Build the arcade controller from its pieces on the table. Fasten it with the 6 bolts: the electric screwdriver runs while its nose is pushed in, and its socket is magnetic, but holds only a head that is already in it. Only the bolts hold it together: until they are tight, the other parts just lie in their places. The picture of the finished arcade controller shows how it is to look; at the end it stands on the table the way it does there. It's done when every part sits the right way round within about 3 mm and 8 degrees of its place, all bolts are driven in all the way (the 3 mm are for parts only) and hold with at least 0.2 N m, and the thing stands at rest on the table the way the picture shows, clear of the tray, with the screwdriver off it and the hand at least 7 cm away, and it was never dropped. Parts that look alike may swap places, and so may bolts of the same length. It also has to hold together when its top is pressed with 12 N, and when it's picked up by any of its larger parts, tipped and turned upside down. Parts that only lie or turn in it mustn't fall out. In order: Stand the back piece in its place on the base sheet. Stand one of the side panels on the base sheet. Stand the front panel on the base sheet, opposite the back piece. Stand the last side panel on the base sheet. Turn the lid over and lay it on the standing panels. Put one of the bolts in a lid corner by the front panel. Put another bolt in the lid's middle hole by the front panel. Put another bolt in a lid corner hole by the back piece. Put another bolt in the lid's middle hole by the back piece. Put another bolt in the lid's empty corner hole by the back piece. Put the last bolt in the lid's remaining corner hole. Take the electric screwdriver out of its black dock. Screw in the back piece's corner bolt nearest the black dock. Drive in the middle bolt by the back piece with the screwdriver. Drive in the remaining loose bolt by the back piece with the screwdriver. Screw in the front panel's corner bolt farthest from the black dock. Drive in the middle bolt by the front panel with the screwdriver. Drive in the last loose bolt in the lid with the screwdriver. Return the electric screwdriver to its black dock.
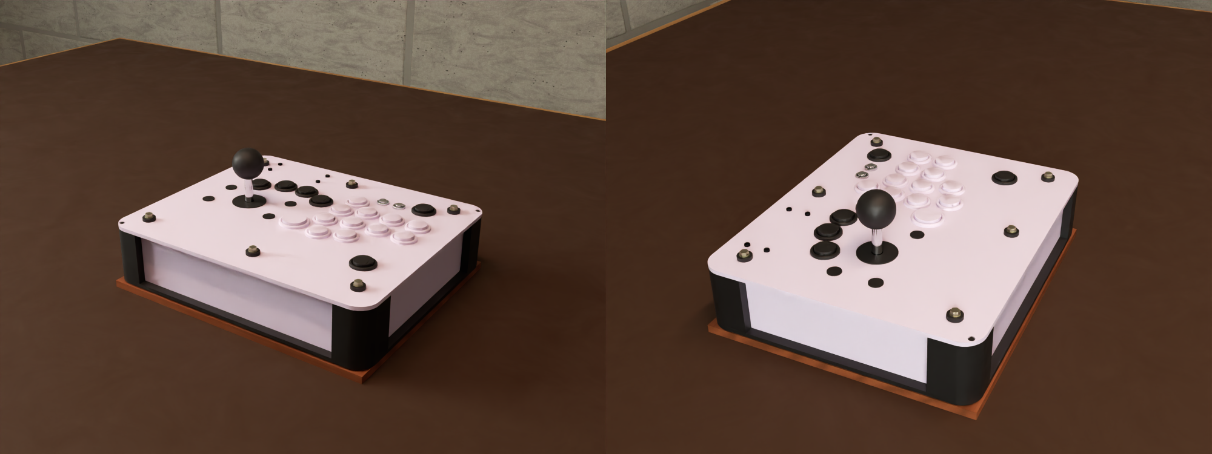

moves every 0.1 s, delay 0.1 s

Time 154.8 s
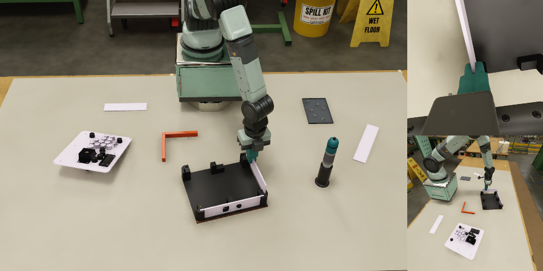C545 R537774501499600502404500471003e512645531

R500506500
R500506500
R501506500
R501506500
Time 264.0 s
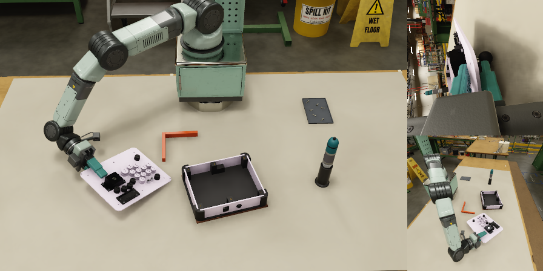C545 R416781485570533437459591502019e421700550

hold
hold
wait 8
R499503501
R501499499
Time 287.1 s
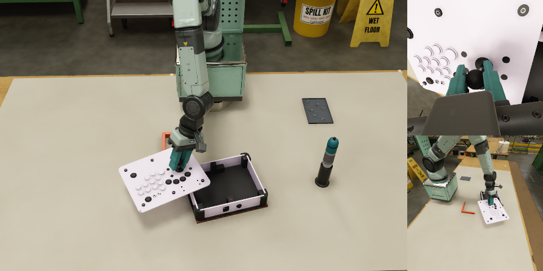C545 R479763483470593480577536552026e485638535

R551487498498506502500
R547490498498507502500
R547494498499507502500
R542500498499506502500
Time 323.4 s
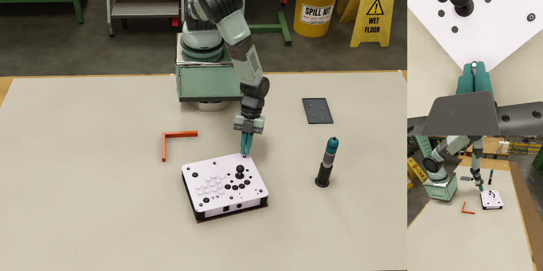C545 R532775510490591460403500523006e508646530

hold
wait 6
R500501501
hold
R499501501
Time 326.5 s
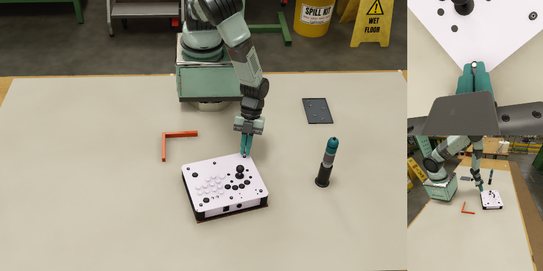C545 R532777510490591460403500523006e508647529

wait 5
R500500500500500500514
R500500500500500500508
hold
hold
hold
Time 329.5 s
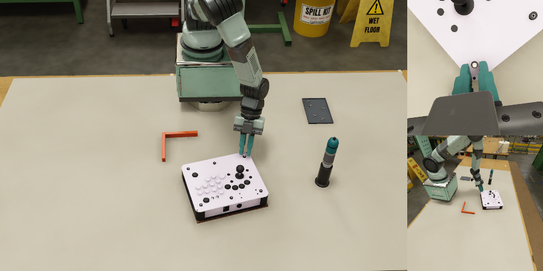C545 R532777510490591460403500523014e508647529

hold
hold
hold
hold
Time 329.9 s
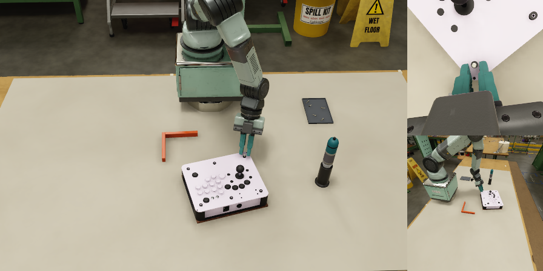C545 R532777510490591460403500523014e508647529

hold
hold
hold
hold
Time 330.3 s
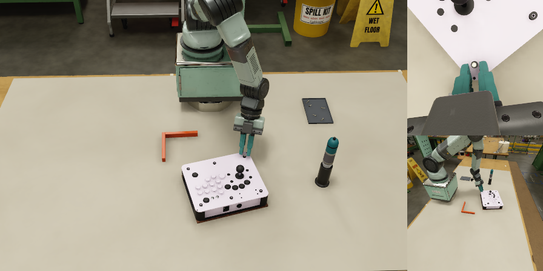C545 R532777510490591460403500523014e508647529

hold
hold
hold
hold
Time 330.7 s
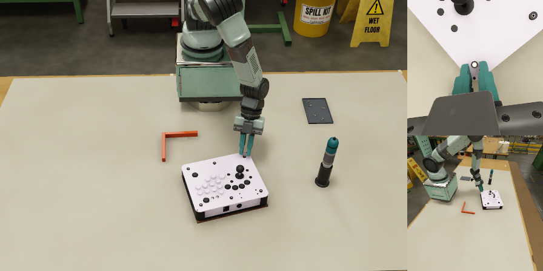C545 R532777510490591460403500523014e508647529

hold
hold
hold
hold
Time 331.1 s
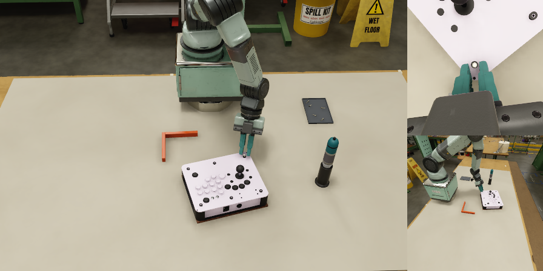C545 R532777510490591460403500523014e508647529

hold
hold
hold
hold
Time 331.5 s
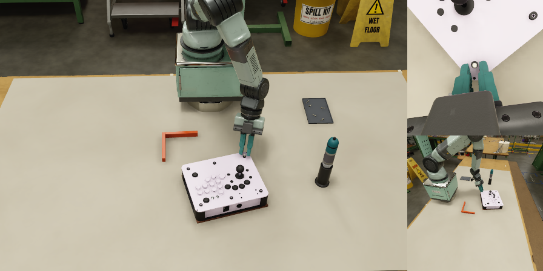C545 R532777510490591460403500523014e508647529

hold
hold
hold
hold
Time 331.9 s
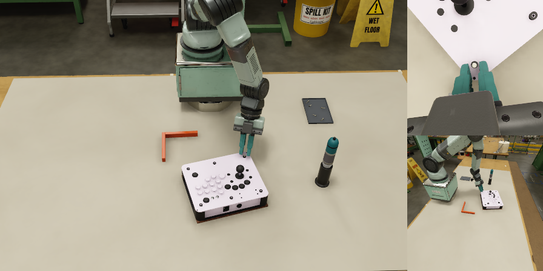C545 R532777510490591460403500523014e508647529

hold
hold
hold
hold
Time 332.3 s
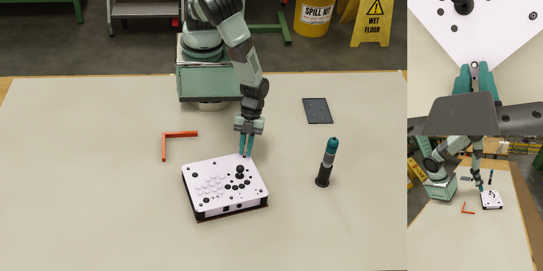C545 R532777510490591460403500523014e508647529

hold
hold
hold
hold
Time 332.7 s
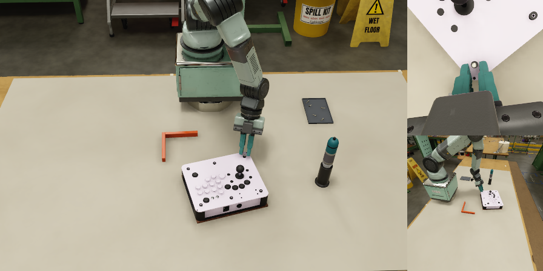C545 R532777510490591460403500523014e508647529

hold
R500497499
R501494499
R504492500500498499500
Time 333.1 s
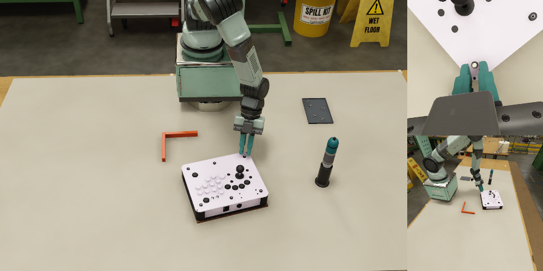C545 R532775510490591460403500523014e509646530

R510492501501496498500
R520493501502494496500
R532495501502491495504
R543498502503486493500
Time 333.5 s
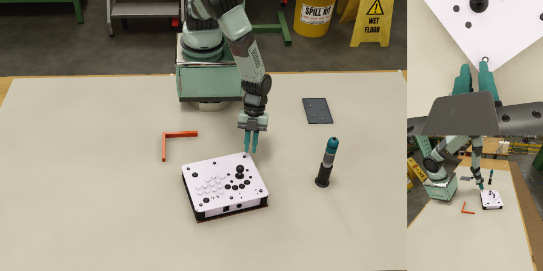C545 R538773510496592461401503517014e509643531

R550501503504483492500e507505498
R554502506505481492500
R554501510505481493500
R554499515506480493500e517504502
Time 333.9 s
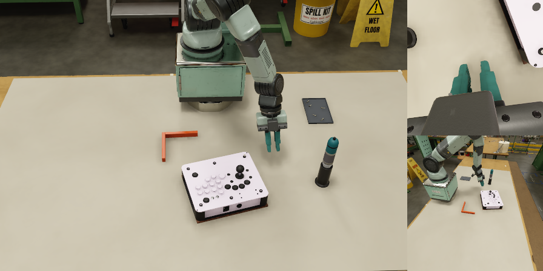C545 R559773512515594468401513493018e513645531

R554498520507479493500
R551497524507478494500
R547497527506477496504
R541497528506477497500
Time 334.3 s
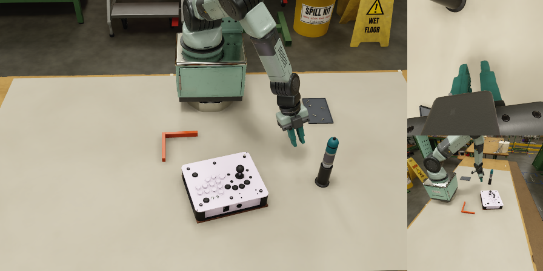C545 R583772522531594486411524462018e527645536

R536496527506479498500e558490545
R535495531506477499500
R535496538506473501500
R530498542507471504500
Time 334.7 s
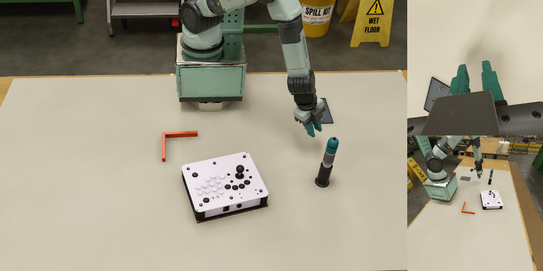C545 R598771535534594505428529437022e549642554

R525498545507469506500
R517498545506468508500
R511499543505468509505
R506501540503467511500
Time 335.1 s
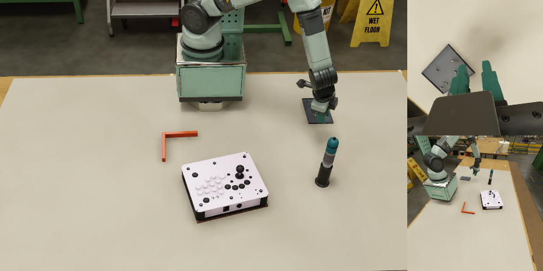C545 R605770551519595524455530416022e559645564

R501502534501468513503
R498502528499469515500e525516534
R496503522498470516500
R495505517496470517500
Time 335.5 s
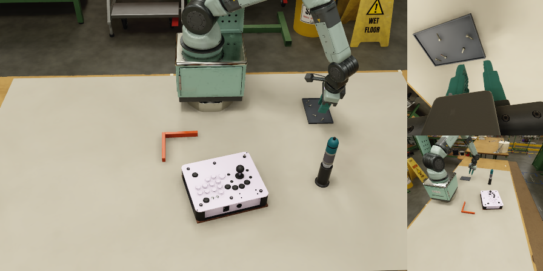C545 R605771566484595525496525403025e571652580

R495506511493471518500
R497507507490472518500
R500508505488473519500e521533543
R503509502485475518500
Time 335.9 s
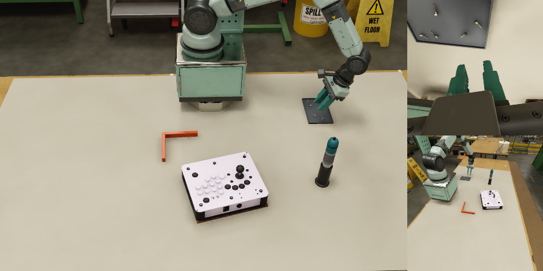C545 R604773569454589501530516406025e580663595

R507510501483475518500
R510512500482477517500
R512513500483481514500
R511513501485485511500
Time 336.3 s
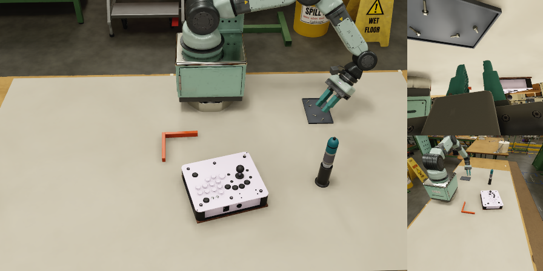C545 R607777569441574468554506416025e584676608

R509512501488489507500
R506510501492493504500
R504507501496496502500
hold
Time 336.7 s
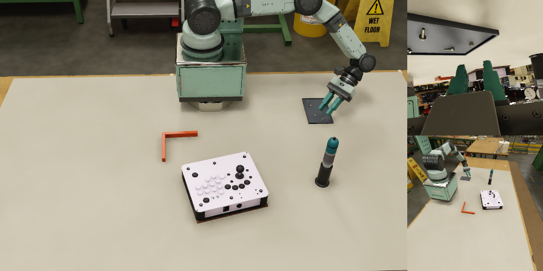C545 R611782570440562448565500424025e586692617

R500502500
R500501500
hold
hold
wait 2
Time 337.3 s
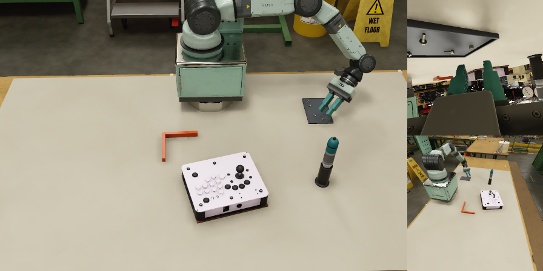C545 R611782570440562448565500424025e586693617

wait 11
R500501500500500500503
R499503500
R499505500500500500493
R500505500
R501505500500500500489
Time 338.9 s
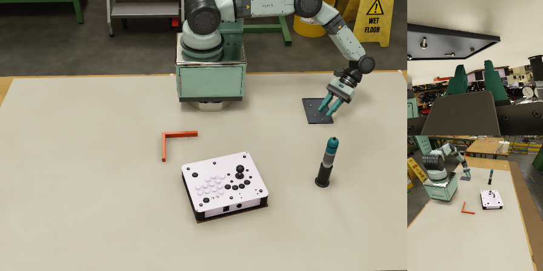C545 R611784570440561448566500424028e586694617

R500505500
R500505500
R500506500
R500506500500500500495
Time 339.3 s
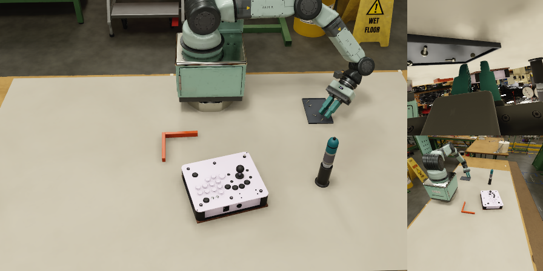C545 R611786570440561448565500424017e586696616

R499505500
R500504500
R500503500
R500502500
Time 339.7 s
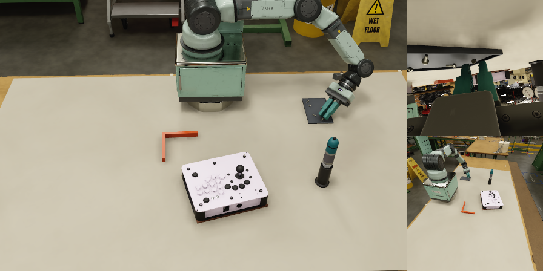C545 R611788570440561448566500424012e586697616

R500502500
R500503500
R500503500
R500503500
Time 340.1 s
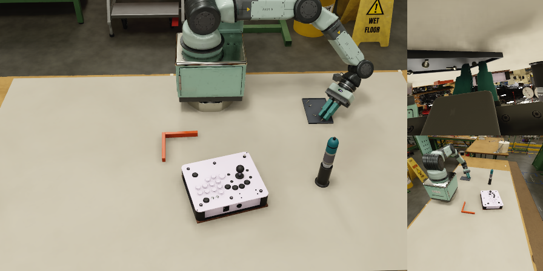C545 R611789570440561448565500424012e586698616

R500502500
R500500500
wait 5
R500500500500500500488
hold
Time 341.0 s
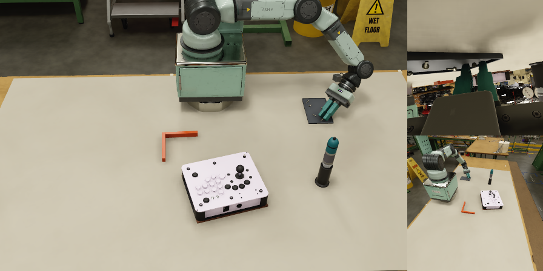C545 R611789570440561448566500424012e586699616

hold
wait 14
R500499500
R500496500
R498492499500501499500
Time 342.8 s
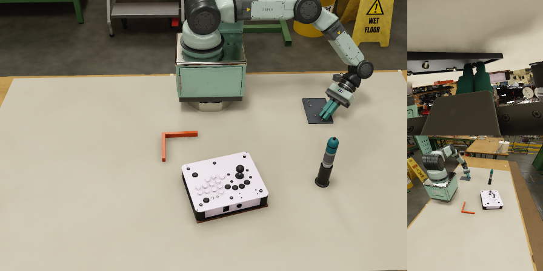C545 R611789570440561448565500424006e586698616

R494488496500502498500
R488485490499505496500
R481485483499508493500
R474486475498512489500
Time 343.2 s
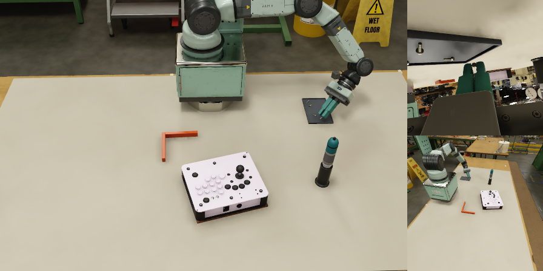C545 R608784568441563450563498422006e586692616

R468488470498515487500
R464488468497517485500
R462488468497518485500
R462488470497519484500e490465483
